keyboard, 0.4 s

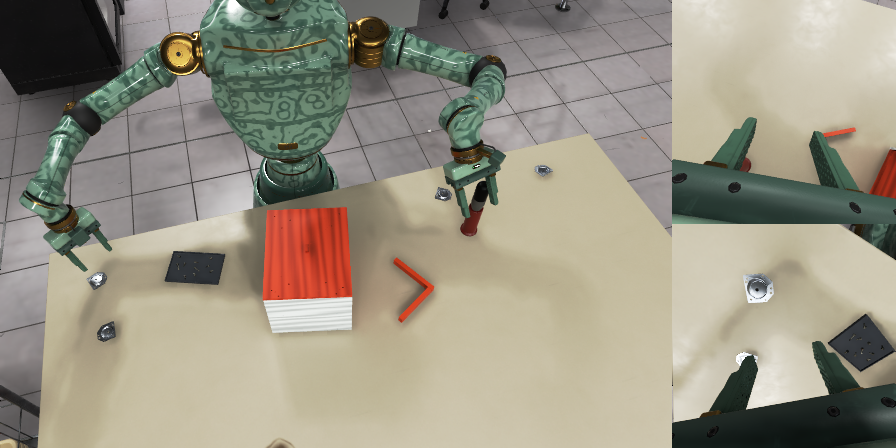R -623 1082 674, 20 97 -14, 62 -1 78, 64. L 312 926 704, 30 85 -43, -91 11 -40, 62. Base. Camera 1219, -1 82 58, 100 2 0

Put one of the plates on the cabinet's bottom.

R> a49 f23 w7 k1 e5 L> d2
